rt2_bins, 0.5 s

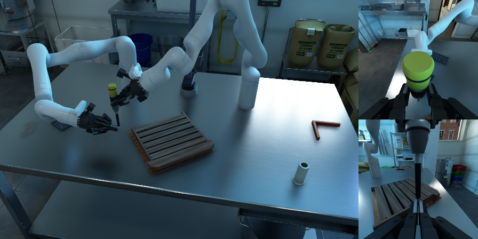R 521 -243 125, 0 99 -16, 100 0 0, 2. L 520 -206 269, 7 -81 -59, -100 -9 0, 31. Camera 1415 218 914, -78 -15 -61, -19 98 0

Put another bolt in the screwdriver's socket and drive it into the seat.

0 128 128 128 128 128 128 255 128 126 126 128 128 128 254
